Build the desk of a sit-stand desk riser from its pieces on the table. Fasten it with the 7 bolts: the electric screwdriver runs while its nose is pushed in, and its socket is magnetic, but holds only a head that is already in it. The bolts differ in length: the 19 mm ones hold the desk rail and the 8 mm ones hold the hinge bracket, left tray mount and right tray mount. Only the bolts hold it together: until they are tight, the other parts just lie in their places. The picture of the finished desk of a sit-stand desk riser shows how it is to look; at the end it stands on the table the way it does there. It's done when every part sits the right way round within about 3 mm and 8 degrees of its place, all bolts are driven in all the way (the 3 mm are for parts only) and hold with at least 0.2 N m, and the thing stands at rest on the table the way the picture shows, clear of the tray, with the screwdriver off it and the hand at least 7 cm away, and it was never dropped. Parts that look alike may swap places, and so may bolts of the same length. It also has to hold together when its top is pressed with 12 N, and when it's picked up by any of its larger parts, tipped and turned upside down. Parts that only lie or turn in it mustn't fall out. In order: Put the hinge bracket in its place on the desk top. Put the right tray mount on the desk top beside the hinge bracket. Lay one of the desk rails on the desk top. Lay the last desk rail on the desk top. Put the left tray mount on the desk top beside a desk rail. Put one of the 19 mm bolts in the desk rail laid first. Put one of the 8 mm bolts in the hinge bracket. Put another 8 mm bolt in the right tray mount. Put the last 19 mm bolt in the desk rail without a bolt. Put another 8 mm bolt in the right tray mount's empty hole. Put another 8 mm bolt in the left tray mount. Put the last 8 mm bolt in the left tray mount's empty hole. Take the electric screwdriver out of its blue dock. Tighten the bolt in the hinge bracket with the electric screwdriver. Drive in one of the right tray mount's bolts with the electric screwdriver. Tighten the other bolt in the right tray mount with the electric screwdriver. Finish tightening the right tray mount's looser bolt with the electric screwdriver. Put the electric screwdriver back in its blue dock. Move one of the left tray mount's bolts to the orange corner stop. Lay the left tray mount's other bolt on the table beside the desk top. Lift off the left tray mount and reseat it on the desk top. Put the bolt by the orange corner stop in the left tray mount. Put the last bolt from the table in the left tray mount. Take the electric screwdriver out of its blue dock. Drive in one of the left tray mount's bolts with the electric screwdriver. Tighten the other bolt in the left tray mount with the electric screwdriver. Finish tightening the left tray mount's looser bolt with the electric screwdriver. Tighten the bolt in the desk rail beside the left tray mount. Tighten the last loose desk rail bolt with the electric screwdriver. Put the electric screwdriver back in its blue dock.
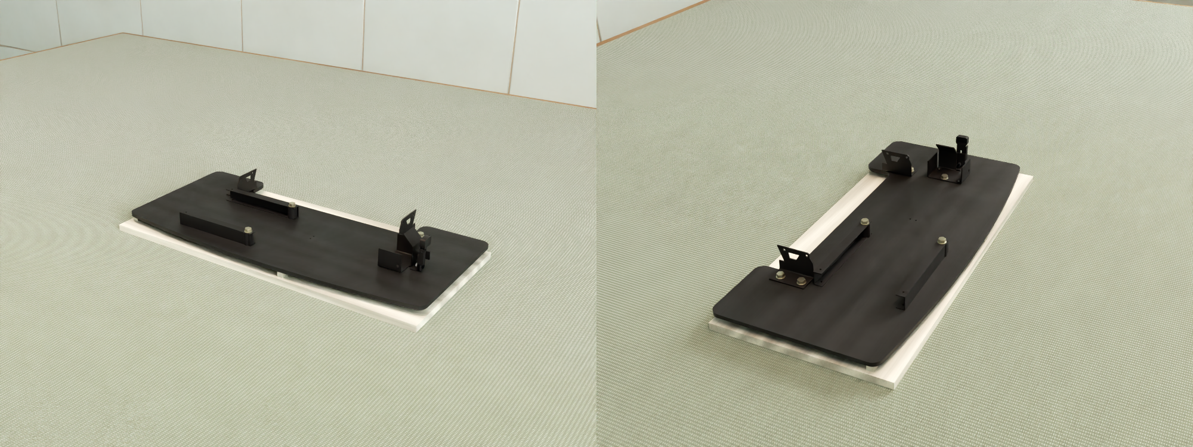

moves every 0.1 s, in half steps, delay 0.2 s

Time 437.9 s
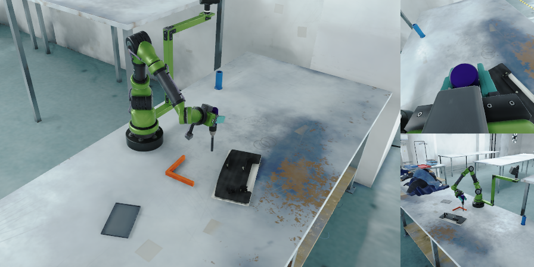C534 R520695570557545569577501436042e446620575

R444512416500504500500e496520461
R444516416
R455516431500502500500
R465516449
R479514473e503512481
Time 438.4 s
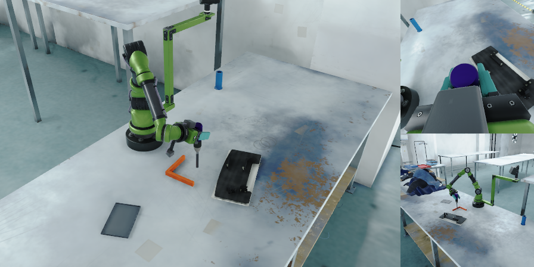C534 R504698547560544566574501433042e443625564

R493508490
R501502499
hold
hold
R500500500
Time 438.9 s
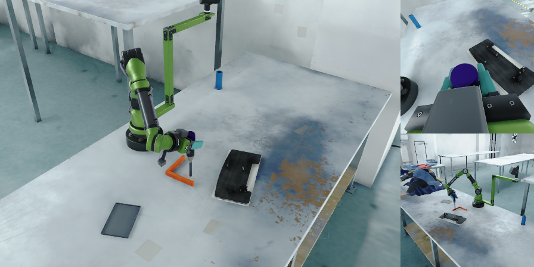C534 R499701540561544566573501432042e442628559

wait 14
R500500500
R501504499
R503508500
R503514500
R500524500
R500528500
